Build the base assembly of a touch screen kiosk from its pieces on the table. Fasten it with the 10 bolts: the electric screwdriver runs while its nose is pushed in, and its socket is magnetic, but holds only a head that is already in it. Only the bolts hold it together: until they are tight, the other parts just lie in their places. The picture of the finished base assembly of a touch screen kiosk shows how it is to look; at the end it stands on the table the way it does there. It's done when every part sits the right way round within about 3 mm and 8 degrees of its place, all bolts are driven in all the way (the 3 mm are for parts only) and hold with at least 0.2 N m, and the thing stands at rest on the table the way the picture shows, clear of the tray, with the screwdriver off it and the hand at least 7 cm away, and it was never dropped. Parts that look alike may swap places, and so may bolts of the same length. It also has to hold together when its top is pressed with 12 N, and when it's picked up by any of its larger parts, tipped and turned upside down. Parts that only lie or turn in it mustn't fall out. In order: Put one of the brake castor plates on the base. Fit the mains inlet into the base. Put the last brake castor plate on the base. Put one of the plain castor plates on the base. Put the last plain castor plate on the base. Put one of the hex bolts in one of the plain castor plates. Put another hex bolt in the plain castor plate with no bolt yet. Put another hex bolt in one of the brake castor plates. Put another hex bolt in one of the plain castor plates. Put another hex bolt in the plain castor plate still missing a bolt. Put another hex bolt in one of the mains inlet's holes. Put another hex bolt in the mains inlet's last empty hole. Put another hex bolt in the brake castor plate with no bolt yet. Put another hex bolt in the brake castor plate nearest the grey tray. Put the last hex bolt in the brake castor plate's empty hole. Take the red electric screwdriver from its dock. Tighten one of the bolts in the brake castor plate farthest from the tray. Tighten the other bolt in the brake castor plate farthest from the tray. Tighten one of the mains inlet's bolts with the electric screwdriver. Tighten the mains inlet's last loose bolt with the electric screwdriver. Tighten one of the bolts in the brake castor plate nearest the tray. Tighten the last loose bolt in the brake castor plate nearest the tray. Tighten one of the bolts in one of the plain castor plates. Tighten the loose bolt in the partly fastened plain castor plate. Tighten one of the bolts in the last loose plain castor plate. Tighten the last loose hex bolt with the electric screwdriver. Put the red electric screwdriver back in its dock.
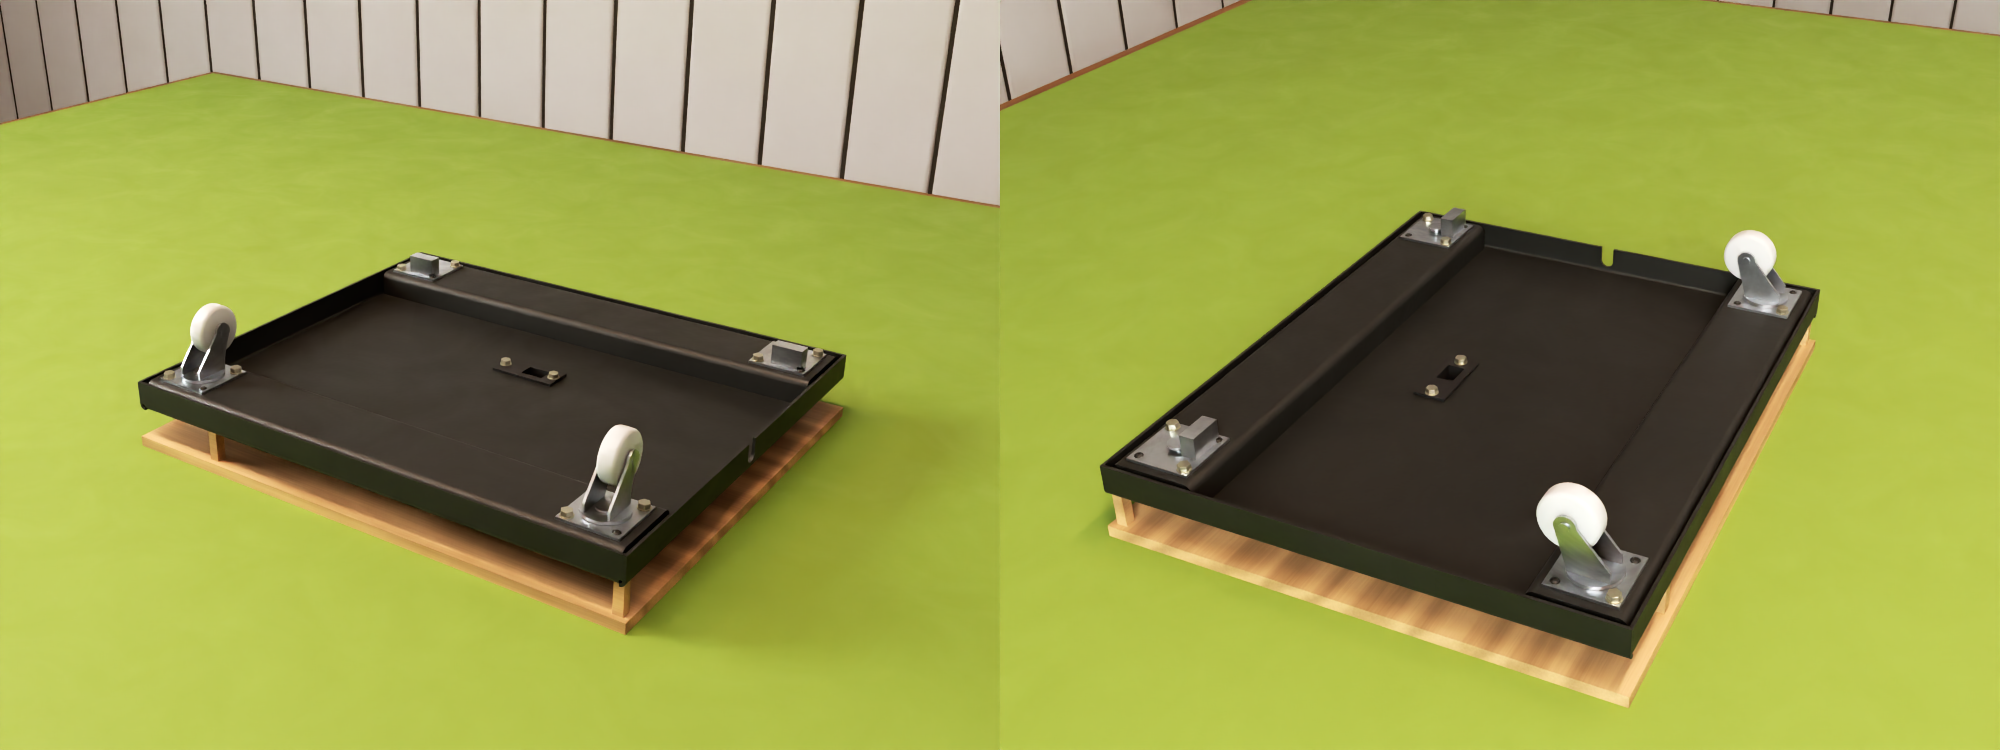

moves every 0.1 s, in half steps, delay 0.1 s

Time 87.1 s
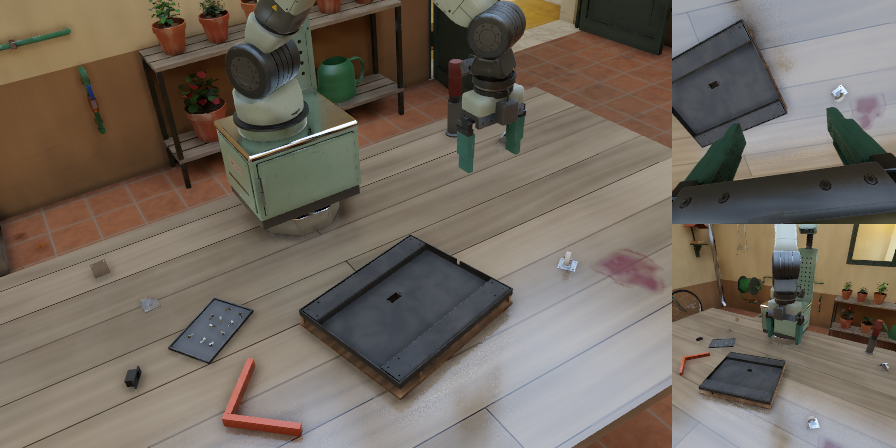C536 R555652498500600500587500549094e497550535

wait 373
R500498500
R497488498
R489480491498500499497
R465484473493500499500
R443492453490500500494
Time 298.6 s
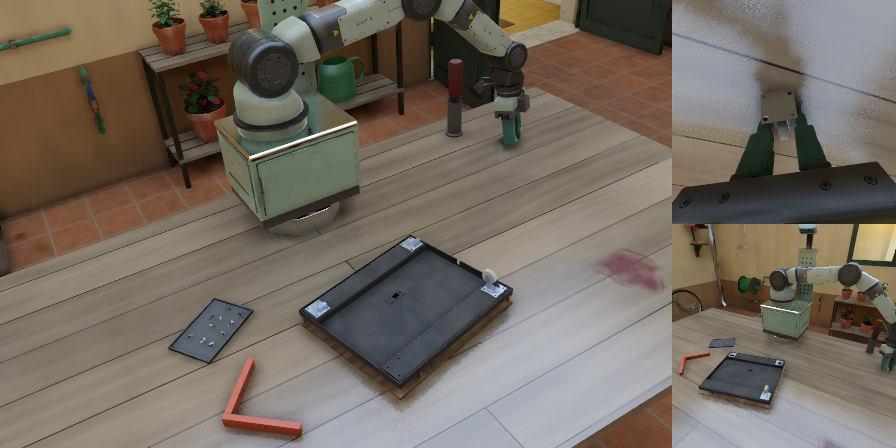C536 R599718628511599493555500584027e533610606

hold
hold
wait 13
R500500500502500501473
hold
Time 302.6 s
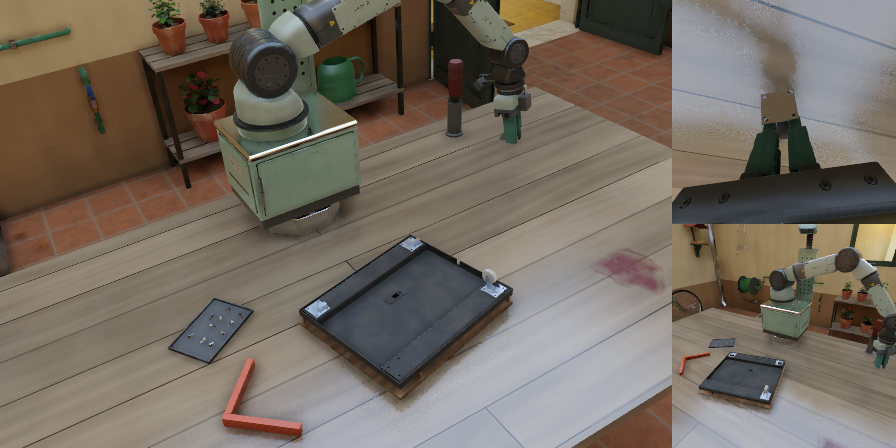C536 R594707608511599493558500581015e532590594

R458488401500508500500
R459492400500508500500
R459498400499508502500
R457502403499508502500
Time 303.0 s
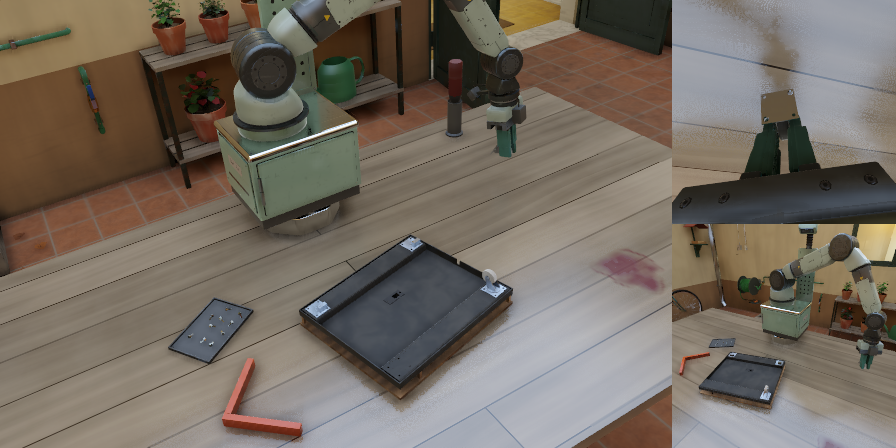C536 R585705587511599492562499578015e531581584

R453504405500508500500
R448508404500508500500
R448510404500508500500
R450512408499508502500
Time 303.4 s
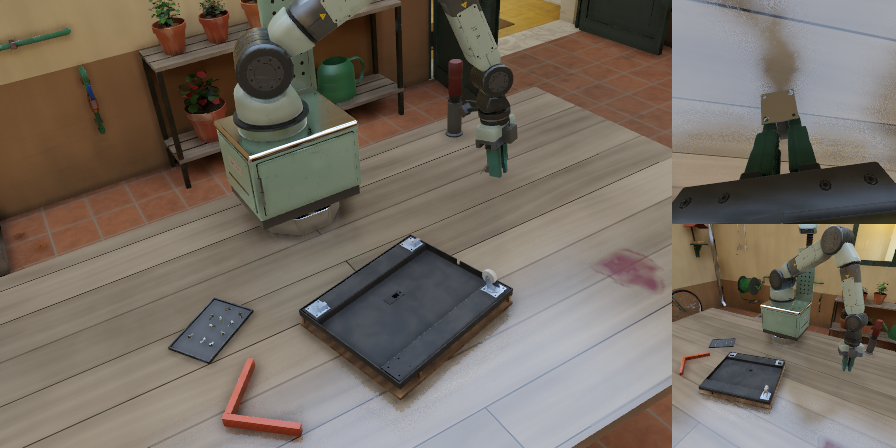C536 R575707566510599492567500574015e530576572

R451520411499510502500
R457530426500508500500
R470540451500506500500
R484542478
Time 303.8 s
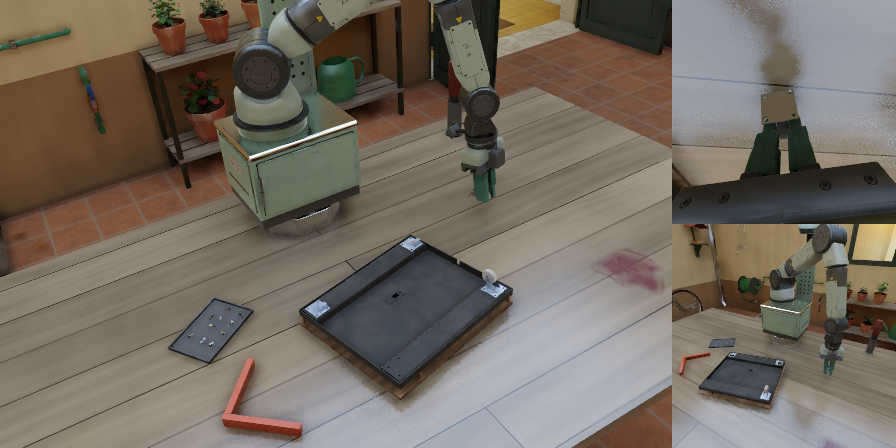C536 R565712549509599491571500570015e532578561

R498534493
R500522497
R500508500
hold
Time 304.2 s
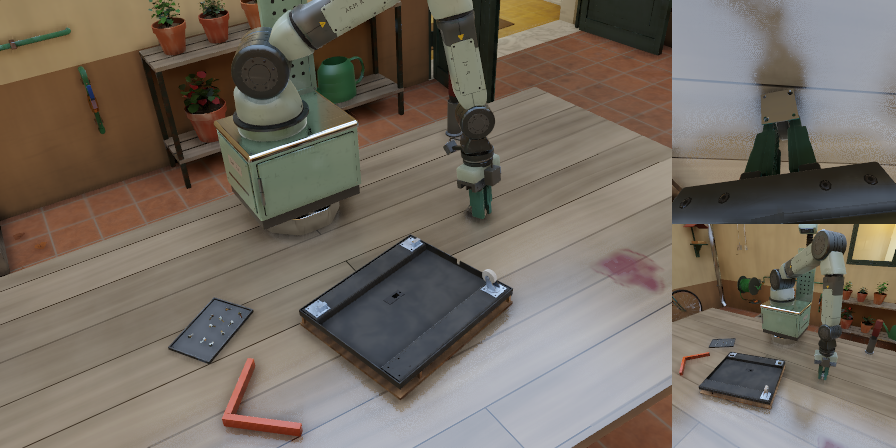C536 R564718548509599491572500570015e534582561

hold
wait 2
R500502500500500500515
R500502500500500500509
hold
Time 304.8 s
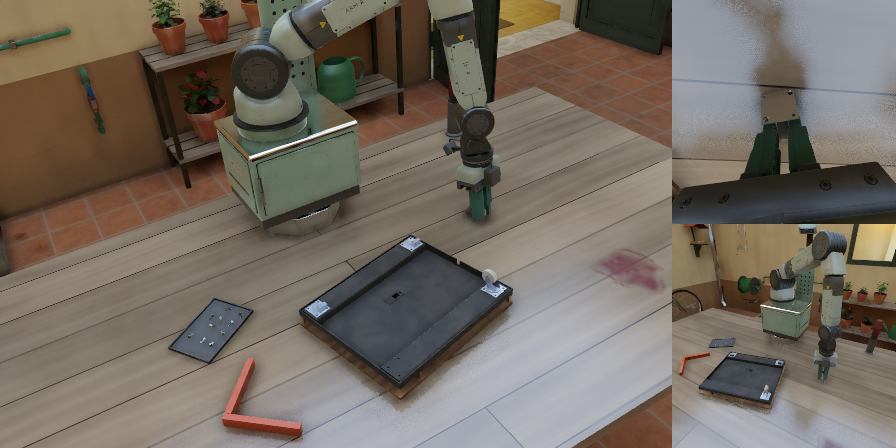C536 R564718548509599490572500570022e534582561

hold
hold
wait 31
R500494500
R500482503
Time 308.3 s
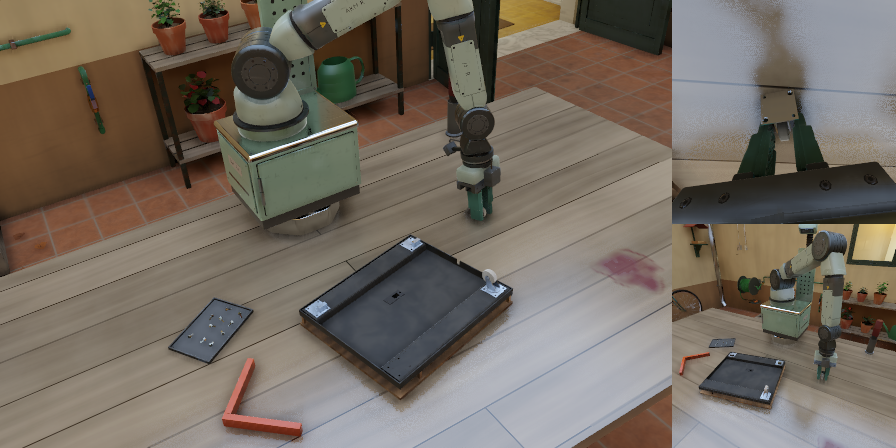C536 R564718548509599490572500570024e534582561

R500472503496490502500
R498464499489472507500
R499464494484456510500
R501474493483448515500
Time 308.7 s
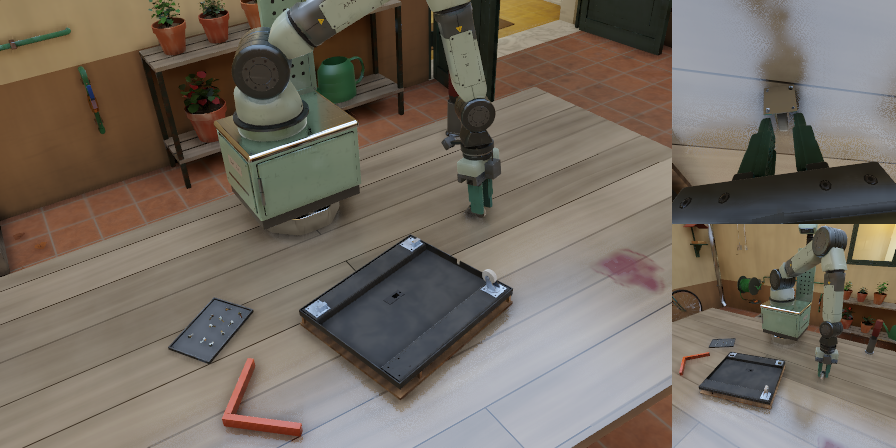C536 R564712548508599487562506578024e531577566

R501486493484444518504
R502494494484442520500
R502496494488444521500
R504496495493444522497
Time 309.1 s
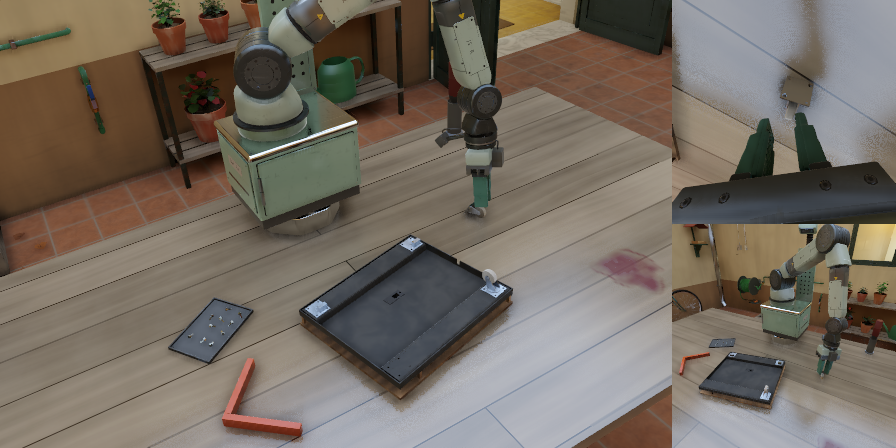C536 R564709546502597477524521595028e531577569

R501496496496444525500
R501496496499444524500
R501496496503444525500
R502496497507446526500
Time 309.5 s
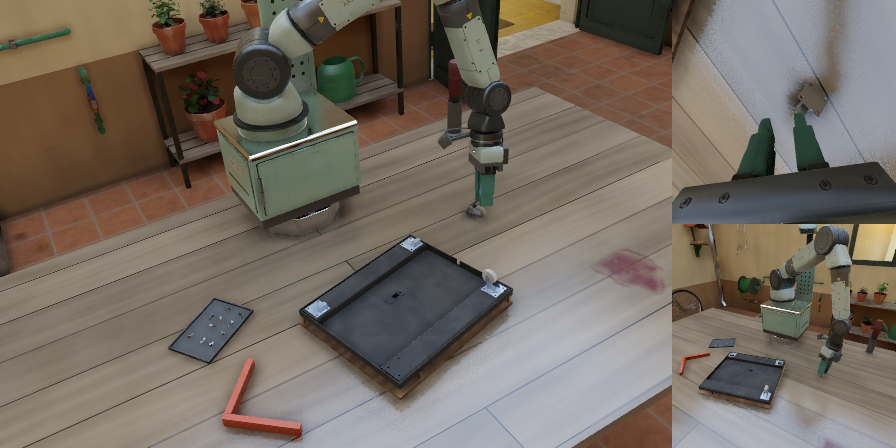C536 R564708545495597475480524595025e532578563

R502498497510444526500
R501498498514444524500
R500498500519446525500
R498498499522448524500
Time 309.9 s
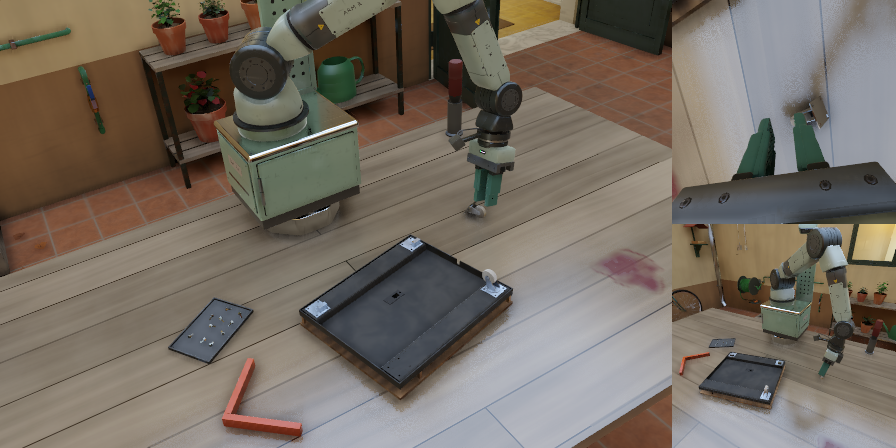C536 R565707545486597479440509580025e532580551

R500498500526448523500
R500498500527448521500
R500498500529450518500
R500498500532452517500
